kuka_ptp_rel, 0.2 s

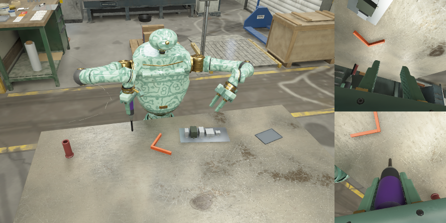R joints 123 53 -88 114 -116 126 -40, 451 -237 275, 0 0 -100, 85 -53 0, 37. L joints 107 64 -77 106 -88 85 -56, 521 219 283, 18 -60 -78, 96 28 0, 40. Torso joints 229. Base. Camera 1583 -264 1090, -79 16 -59, 19 98 1

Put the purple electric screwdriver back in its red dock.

R: PTP_REL {A1 0.14, A2 0.41, A3 -0.14, A4 0.02, A5 -0.05, A6 0.08, A7 -0.45}
R: GRIP(20.4)
